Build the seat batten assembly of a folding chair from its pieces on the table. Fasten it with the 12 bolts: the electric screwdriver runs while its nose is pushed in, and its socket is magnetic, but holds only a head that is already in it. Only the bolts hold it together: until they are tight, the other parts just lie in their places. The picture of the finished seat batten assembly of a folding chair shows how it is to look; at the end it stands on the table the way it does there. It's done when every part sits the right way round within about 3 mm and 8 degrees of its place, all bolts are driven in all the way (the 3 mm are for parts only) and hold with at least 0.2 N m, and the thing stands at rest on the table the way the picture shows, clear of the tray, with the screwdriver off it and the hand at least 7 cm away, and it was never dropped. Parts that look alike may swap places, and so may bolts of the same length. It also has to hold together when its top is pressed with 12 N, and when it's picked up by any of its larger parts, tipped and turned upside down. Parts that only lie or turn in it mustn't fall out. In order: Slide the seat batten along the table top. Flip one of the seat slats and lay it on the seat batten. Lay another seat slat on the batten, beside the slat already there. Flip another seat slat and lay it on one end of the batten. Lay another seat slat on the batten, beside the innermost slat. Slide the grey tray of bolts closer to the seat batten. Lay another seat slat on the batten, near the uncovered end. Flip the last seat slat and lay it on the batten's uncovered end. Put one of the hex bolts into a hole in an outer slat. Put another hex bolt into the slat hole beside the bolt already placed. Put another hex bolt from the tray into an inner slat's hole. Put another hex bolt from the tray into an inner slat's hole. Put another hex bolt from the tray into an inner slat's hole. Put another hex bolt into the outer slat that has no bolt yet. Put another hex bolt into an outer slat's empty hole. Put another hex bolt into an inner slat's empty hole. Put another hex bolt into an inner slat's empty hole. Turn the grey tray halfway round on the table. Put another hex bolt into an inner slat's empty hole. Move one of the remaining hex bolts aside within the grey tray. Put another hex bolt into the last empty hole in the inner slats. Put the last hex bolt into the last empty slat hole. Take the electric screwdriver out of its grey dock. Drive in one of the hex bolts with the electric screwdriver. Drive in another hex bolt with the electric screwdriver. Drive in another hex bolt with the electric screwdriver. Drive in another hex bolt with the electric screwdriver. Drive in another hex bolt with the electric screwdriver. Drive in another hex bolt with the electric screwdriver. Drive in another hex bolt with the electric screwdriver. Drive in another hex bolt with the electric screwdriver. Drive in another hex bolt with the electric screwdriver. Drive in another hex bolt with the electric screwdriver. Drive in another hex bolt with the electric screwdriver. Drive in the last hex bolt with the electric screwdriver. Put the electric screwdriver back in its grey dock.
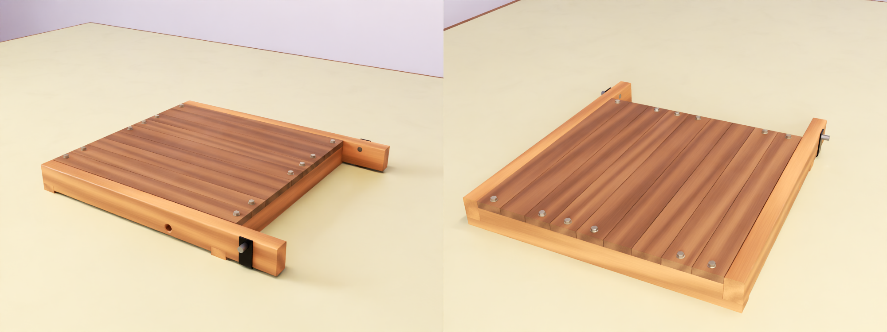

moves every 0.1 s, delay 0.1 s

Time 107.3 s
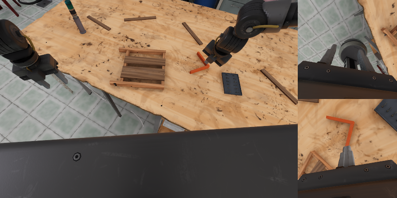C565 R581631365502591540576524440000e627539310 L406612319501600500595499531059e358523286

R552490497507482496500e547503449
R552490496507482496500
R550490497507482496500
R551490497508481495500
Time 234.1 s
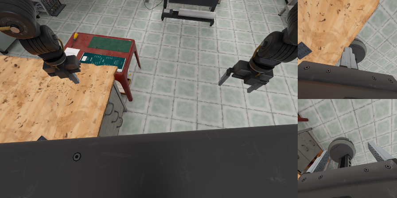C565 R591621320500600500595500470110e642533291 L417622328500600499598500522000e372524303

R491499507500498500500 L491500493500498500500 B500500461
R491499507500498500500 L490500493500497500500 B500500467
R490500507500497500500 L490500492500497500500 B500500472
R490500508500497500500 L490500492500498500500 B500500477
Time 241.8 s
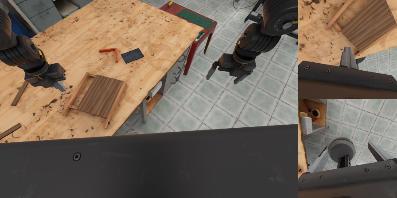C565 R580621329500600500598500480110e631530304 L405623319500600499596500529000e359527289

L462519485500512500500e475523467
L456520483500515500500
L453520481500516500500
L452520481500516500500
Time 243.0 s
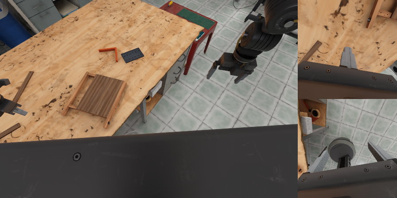C565 R580620329500600500598500480110e631530304 L347648298501600499593499464000e339549245

L454519484501516500500
L454519485501516500514
L453519485500516501509
L452518485500516501533
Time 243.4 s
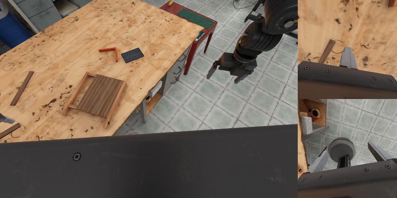C565 R580620329500600500598500480110e631530304 L327656291501600500583499444000e339551244

L454518486501515501500
L456519485501514500540e503514513
L464520488500512500540
L471523488500510500535
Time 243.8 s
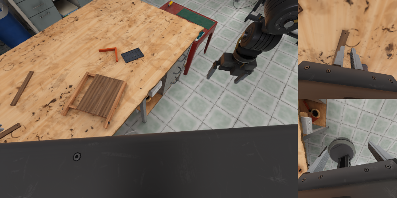C565 R580621329500600500598500480110e631530304 L309664286501600500570500428032e340556249

L483519494500506501500
L493512498500503501500
L499506499
hold
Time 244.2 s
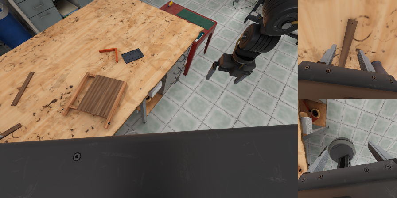C565 R580622329500600500598500480110e631530304 L302672283500600499563499423060e341561253

L500500500
hold
hold
hold
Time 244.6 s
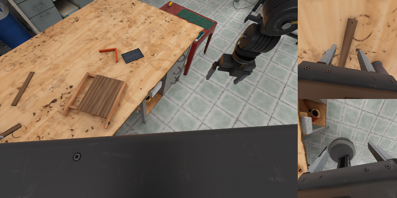C565 R580621329500600500598500480110e631530304 L302672283500600500564500423060e341561253

hold
hold
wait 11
L501500500500500500487
L501507501
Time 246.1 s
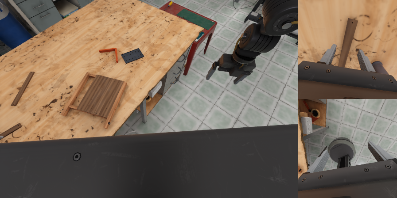C565 R580622329500600500598500480110e631530304 L302672283500600500564500423060e341561253

L501515502501500500486
L501519502
L501518501500501500500
L500511500
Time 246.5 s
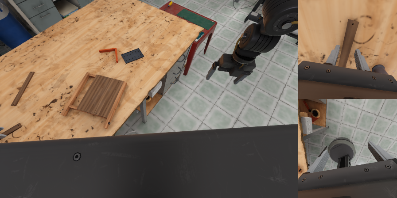C565 R580622329500600500598500480110e631530304 L303677283500600500564500423042e342565256

hold
hold
hold
L500500500
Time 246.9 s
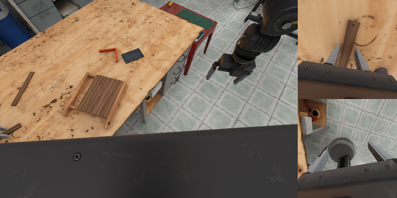C565 R580622329500600500598500480110e631530304 L303680283500600500563500422042e343567257

hold
L499502500
L499504500
L500506499
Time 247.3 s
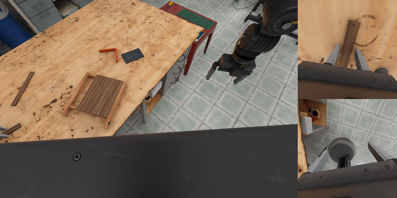C565 R580622329500600500598500480110e631530304 L302680283500600500563500422042e343567257

L500506499
L500506500
L500500500
hold
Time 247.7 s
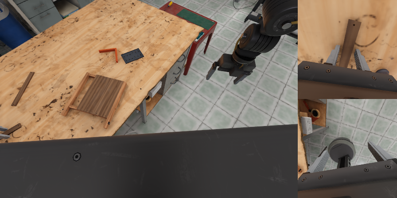C565 R580622329500600500598500480110e630530305 L302681283500600500563500422042e343569258

hold
hold
hold
hold
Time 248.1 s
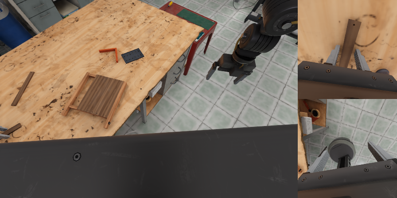C565 R580622329500600500598500480110e631530304 L302681283500600500563500422042e343569258

L500499500
L500498500
L500497500500500500473
hold
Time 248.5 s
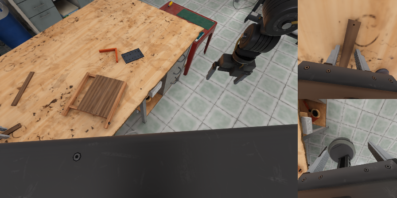C565 R580621329500600500598500480110e631530304 L302681283500600500563500422041e343568257

hold
hold
hold
hold
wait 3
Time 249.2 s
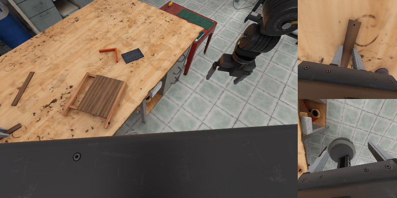C565 R580622329500600500598500480110e631530304 L302680283500600500563500422026e343568257

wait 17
L500497500
L501493501
L505487504500499500500
L511482507500498500500
L519480514500497500500
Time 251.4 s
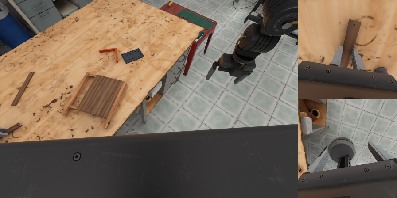C565 R580621329500600500598500480110e631530304 L304677284500600500564500423026e342563255

L527480521500495500500
L533482527500494499500
L537485530500494500500
L539487533500494500500
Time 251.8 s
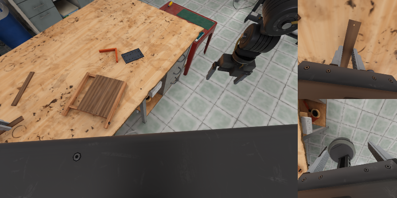C565 R580622329500600500598500480110e631530304 L315669294500600500569500428026e341558254

L540487533499493500500
L540487532499493499500
L540487531500493499500
L541489531500493500500
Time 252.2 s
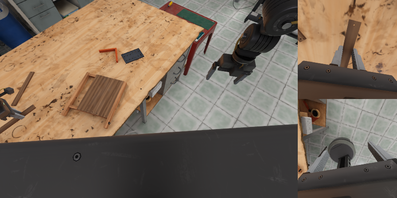C565 R580622329500600500598500480110e631530304 L330664305500600500575500434026e342557258

L542492532500493500500
L542494533500494500500e510499530
L542495532500494500500
L542495533500493500500
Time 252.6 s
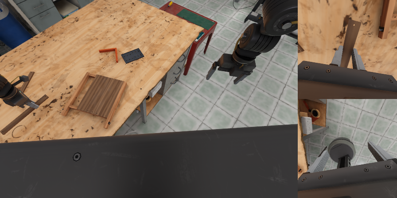C565 R580620329500600500598500480110e631530304 L350659320500600500582500442026e346555272

L541497531500493499500
L540500530500493499500
L539500530500493500500
L541500532500493500500
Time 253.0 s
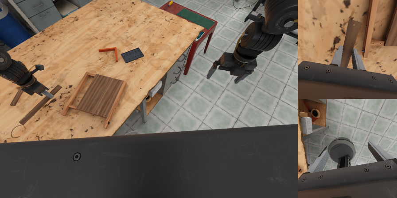C565 R580620329500600500598500480110e631530304 L366658333500600500587500451026e354557285

L543501533500494500500
L542501533500494500500
L541502533500493500500
L539503531500493500500
